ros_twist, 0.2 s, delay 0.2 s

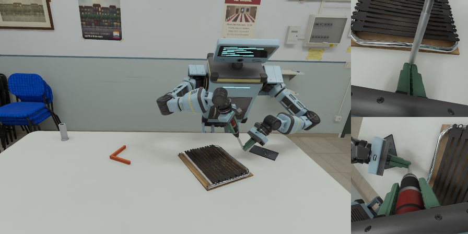R 450 -74 198, -14 49 -86, 71 -56 -43, 37. L 422 14 59, 18 -70 -69, -97 -26 0, 2. Base. Camera 1411 -408 654, -92 2 -38, 1 100 2

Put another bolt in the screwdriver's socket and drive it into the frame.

right_twist: {linear: {x: -0.003, y: -0.012, z: -0.007}, angular: {x: -0.22, y: 0.86, z: -1.48}}
right_gripper: {position: 0.027}
left_twist: {linear: {x: 0.000, y: 0.000, z: 0.000}, angular: {x: 0.00, y: 0.00, z: 0.00}}
left_gripper: {position: 0.000}
cmd_vel: {linear: {x: 0.000, y: 0.000}, angular: {z: 0.00}}
